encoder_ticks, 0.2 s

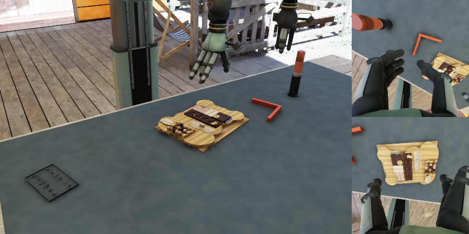R joints 101 1 -117 86 -66 11 -112, 519 17 227, 2 -3 -100, 29 -96 4, 126, tips 0 -76 145, 23 100 131, 0 74 147, -23 101 131. L joints 94 63 -102 103 -82 0 -106, 494 377 255, 0 0 -100, 56 -83 0, 28, tips 0 24 145, 23 -22 147, 0 -22 147, -23 -22 146. Torso joints 845. Base. Camera 1329 -638 644, -74 45 -50, 52 85 0
3195,2064,717,3028,1299,2174,771,126,0,-76,145,23,100,131,0,74,147,-23,101,131,3121,2766,889,3218,1119,2046,838,28,0,24,145,23,-22,147,0,-22,147,-23,-22,146,845,0,0,2048

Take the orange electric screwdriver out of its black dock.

3194,2054,718,3021,1296,2177,773,126,0,-75,145,23,103,128,0,73,147,-23,103,128,3119,2772,888,3213,1122,2047,829,28,0,25,145,23,-22,147,0,-22,147,-23,-22,146,845,0,-1,2048
